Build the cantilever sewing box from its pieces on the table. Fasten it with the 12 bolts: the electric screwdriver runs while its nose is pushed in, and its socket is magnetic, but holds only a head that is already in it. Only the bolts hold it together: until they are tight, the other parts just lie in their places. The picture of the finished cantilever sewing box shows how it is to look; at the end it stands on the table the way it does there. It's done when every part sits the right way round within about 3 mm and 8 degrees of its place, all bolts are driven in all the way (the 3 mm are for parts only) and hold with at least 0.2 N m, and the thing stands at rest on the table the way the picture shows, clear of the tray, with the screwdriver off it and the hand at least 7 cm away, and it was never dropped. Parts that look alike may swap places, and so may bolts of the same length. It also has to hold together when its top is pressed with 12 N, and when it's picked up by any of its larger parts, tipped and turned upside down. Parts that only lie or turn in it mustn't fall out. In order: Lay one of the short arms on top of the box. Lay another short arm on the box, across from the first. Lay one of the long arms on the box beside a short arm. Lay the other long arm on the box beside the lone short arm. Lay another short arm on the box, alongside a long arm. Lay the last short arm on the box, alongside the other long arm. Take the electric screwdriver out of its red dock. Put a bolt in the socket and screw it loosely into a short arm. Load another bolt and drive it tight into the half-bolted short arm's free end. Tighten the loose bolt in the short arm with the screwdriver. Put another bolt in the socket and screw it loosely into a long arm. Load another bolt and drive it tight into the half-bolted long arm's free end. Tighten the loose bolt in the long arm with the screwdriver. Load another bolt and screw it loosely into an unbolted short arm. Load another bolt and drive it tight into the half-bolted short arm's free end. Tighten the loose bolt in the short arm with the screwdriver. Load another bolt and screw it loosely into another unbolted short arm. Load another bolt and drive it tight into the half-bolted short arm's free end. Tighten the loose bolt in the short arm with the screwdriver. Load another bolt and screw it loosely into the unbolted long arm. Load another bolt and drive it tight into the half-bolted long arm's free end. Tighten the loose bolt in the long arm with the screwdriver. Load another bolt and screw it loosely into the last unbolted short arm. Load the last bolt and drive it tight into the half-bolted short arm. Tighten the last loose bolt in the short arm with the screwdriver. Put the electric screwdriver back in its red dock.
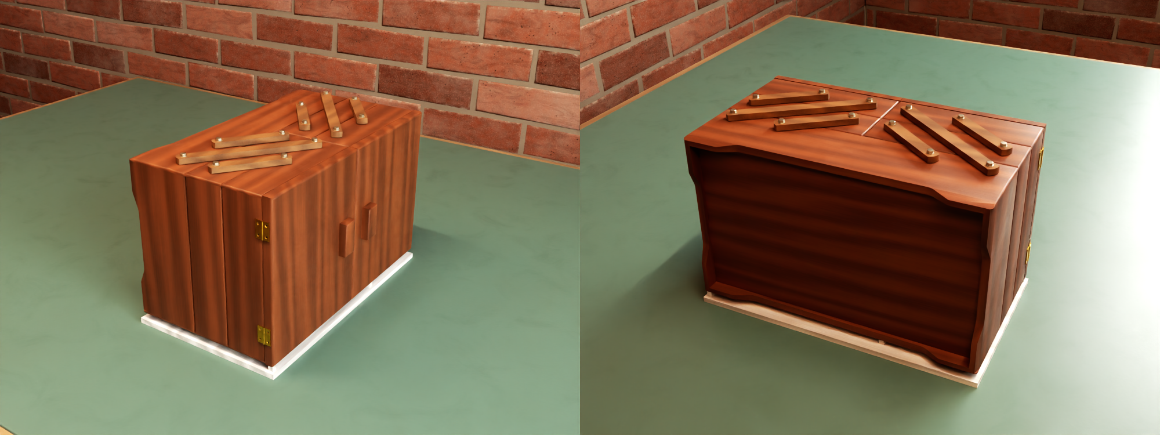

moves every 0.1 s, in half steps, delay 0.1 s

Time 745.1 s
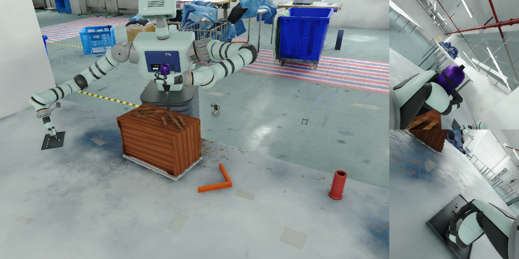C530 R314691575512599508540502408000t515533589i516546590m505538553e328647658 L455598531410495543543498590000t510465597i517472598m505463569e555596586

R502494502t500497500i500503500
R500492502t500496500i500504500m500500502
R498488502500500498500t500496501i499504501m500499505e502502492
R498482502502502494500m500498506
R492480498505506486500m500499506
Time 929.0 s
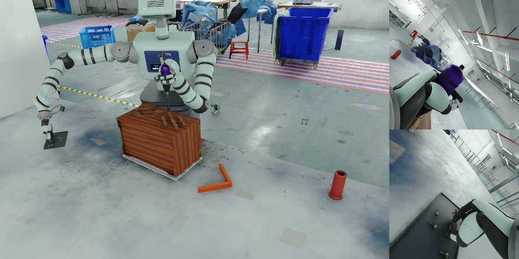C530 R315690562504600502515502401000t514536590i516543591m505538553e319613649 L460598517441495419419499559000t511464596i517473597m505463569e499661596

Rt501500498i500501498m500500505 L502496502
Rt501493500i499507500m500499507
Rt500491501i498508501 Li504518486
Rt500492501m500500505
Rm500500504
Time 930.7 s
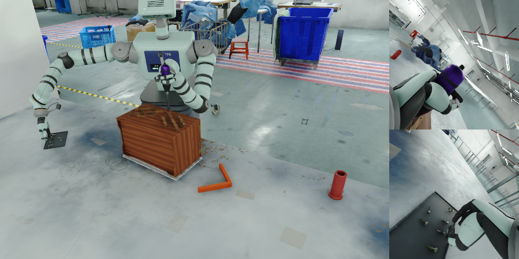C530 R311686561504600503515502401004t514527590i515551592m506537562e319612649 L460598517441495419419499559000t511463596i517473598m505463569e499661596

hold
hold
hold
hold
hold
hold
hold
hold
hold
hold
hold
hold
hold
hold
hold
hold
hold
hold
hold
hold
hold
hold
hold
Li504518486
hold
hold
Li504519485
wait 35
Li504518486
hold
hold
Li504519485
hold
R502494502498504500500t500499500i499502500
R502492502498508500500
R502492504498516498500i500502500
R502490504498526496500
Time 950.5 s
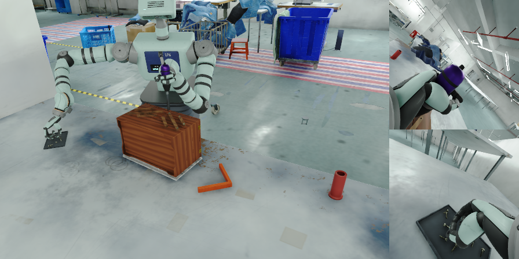C530 R320687561521594474419502441000t515531589i515548590m506537561e318610652 L460598517441495419419499559000t511463596i517473598m505463569e499662596

Rm500500501
R500494502500498500500
R502494502
hold
hold
hold
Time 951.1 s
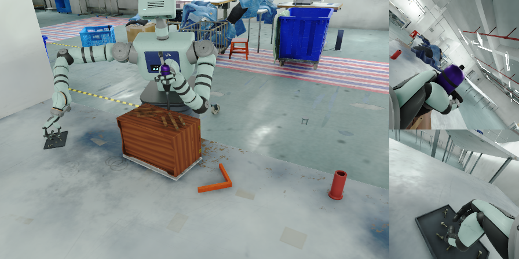C530 R319686562523594475422502438004t514527590i515551591m506537562e318609653 L460598517441495419419499559000t511463596i517473598m505463569e499662596

hold
hold
hold
hold
hold
hold
hold
hold
hold
hold
hold
hold
hold
hold
hold
hold
hold
hold
hold
hold
hold
hold
hold
Li504518486
hold
hold
Li504519485
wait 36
R504500498498506500500
R510506491498514500500 Li504518486
R511510489500516500500e505522478
R511512489500514500500
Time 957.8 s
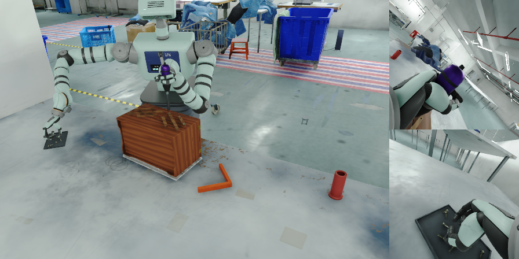C530 R320688560521594473418502443004t514527590i515551591m506537562e318612650 L460598517441495419419499559000t511463596i517473598m505463569e499662596

R508512494500508500500 Li504519485
R502510500
R502508504
R502508504
R502508502t500500501
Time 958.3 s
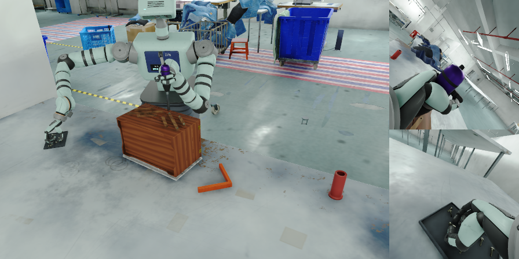C530 R321691559520594471415502448004t514528590i515551591m506537562e319615649 L460598517441495419419499559000t511463596i517473598m505463569e499662596

Ri500500501
Rt500501500i500499500
Rt501505499i501496499m500500498
Rt500508497i501493497m500500497
Rt500508497i501493497
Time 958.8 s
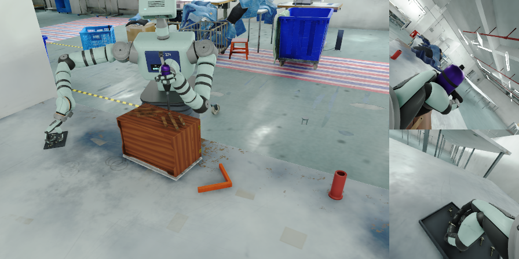C530 R321692559520594472415502448000t516530589i516549590m506537561e319615648 L461598517441495419419499559000t511463596i517473598m505463569e499662596

Rt500506498i501495498m500500497
Rm500500497
Ri501496500
Rt500504499m500500497
Ri500495499
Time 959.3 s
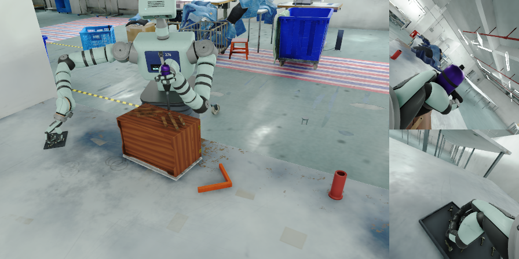C530 R321692559520594472415502448000t516534587i517546589m506537557e319616648 L460598517441495419419499559000t511463596i517473598m505463569e499662596

Rt500505499m500500497
Rt500506498i500495498
hold
Rm500501499
Rm500501499
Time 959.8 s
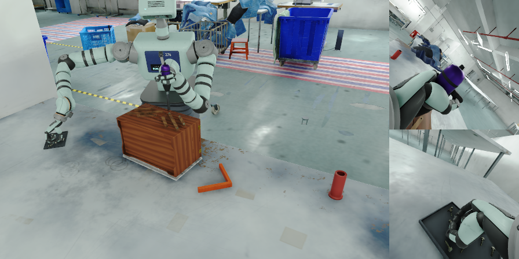C530 R321692559520594471415502448000t516534588i516546589m506538553e319616648 L461598517441495419419499559000t511464596i517473597m505463569e499662596

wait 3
R502502502t500508496i501493497
R502498502i502492497
R502494502t501509495i502492496
R502488502i501491495
R502484502t502510495
R502482502
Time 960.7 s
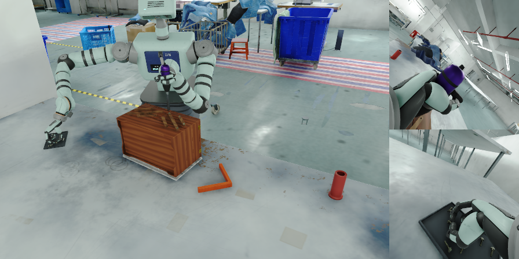C530 R321691558520594472415502448000t514535589i520545590m506538553e319614649 L460598517441495419419499559000t511464596i517473597m505463569e499662596

R502486502t502509496i499492496
R502492502
Ri500491495 L502496502
R502498502t502509495
Rt502510494i500490494
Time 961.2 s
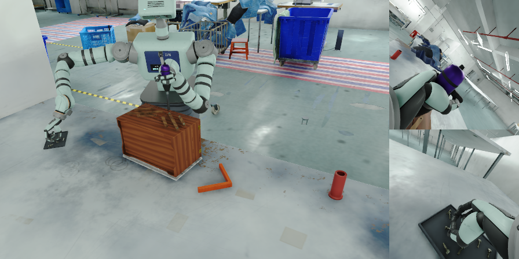C530 R321689558520594472415502448000t514537589i518544590m506538553e319614649 L460598517441495419419499559000t511464596i517473597m505463569e499662596

hold
Rt503510494
hold
Rt503506496i501494496m500500502 Li504518486
Rt502497499i500502499m500499506
Rt501491502i498508501m499500507
Rt500490502i496509502 Li504519485
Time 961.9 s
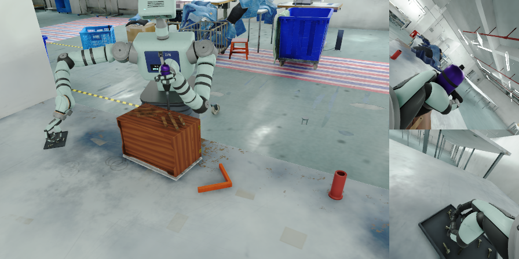C530 R321689558520594472415502448000t515535589i519544590m506537556e319614649 L460598517441495419419499559000t511463596i517473598m505463569e499662596

Ri497507501m500500505
Rt500496500
Rm500500501
Rm500500501
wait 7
R500492506
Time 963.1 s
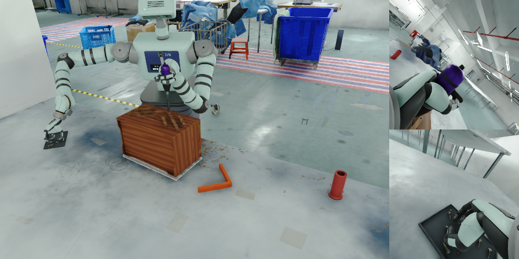C530 R321689558520594472415502448006t515526590i515552591m505537563e319614649 L460598517441495419419499559000t511463596i517473598m505463569e499662596

R498490508
R497488512
R493486516
R495486516
R497488512
